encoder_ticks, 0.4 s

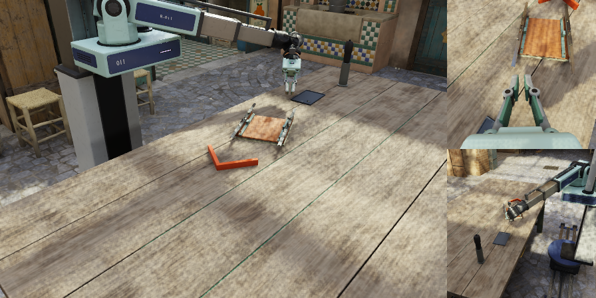R joints -57 76 133 133 -47 -98 -65, 533 442 88, 44 -64 -63, -82 -57 0, 10. Torso joints 680. Base. Camera 1292 -750 610, -60 63 -50, 73 68 0
1400,2910,133,133,1517,937,1313,10,680,0,0,2048

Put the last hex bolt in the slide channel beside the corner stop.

1361,2890,120,120,1410,1071,1217,10,680,0,0,2048
